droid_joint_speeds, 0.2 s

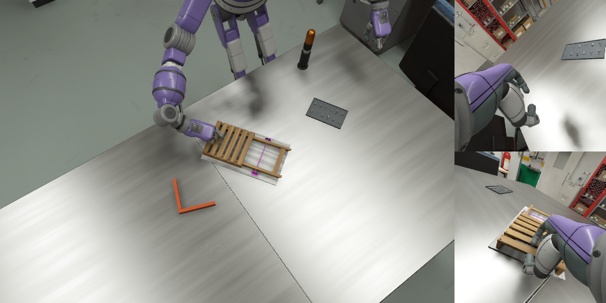R joints 32 47 14 50 94 -81 -78, 406 -479 26, 2 31 -95, 80 56 20, 10, tips 17 30 106, 18 64 107, 6 45 64, -10 43 57. L joints 47 62 -36 122 44 -64 34, 462 234 142, -1 0 -100, -97 25 1, 16, tips 17 -25 107, 17 -68 108, 7 -43 74, -10 -40 66. Torso joints 454. Base. Camera 965 -739 1100, -39 22 -89, 54 84 -3

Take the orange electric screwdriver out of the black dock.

[-0.10, 0.03, 0.06, 0.20, 0.02, 0.00, 0.14, 0.90, 0.000, 0.000, 0.000, 0.000, 0.000, 0.000, 0.000, -0.005, 0.025, 0.000, -0.005, 0.020, 0.00, 0.00, 0.00, 0.00, 0.00, 0.00, 0.00, 0.84, 0.000, 0.000, 0.000, 0.000, 0.000, 0.000, 0.000, 0.000, 0.000, 0.000, 0.000, 0.000, 0.000, 0.000, 0.000, 0.00]
